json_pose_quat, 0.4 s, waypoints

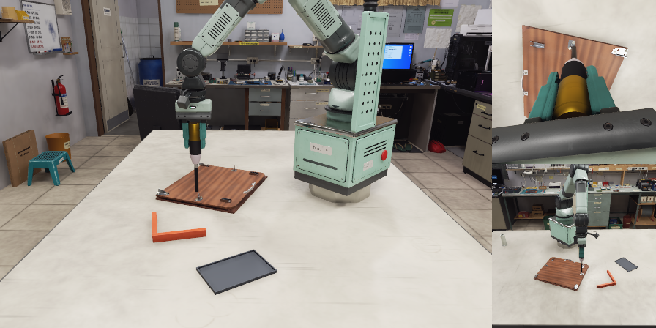R 237 398 191, 0 0 -100, 68 73 0, 34. Camera -596 1012 487, 67 -66 -33, -70 -72 1
{"arm": {"position": [0.237, 0.398, 0.191], "rotation": [0.001, -0.368, -0.930, -0.002], "gripper": 0.034}}

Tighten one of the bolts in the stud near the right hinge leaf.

{"arm": {"position": [0.231, 0.403, 0.181], "rotation": [-0.001, -0.367, -0.930, -0.002], "gripper": 0.000}}
